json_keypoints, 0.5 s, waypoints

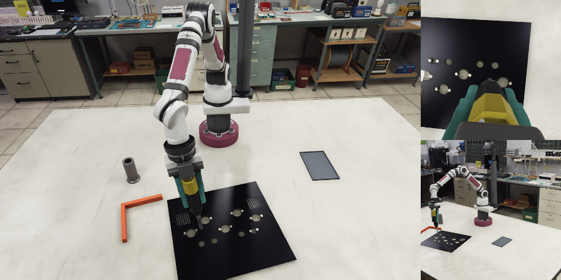R 475 -80 163, 16 13 -98, 21 -97 -9, 33. Camera 883 -28 675, -78 -1 -62, 2 100 -3
{"arm": {"points": [456.0, -95.0, 280.6, 469.9, -54.0, 165.6, 480.8, -105.6, 160.8]}}

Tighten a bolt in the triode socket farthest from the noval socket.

{"arm": {"points": [452.8, -87.0, 279.1, 472.3, -72.6, 161.1, 476.6, -92.6, 161.2]}}
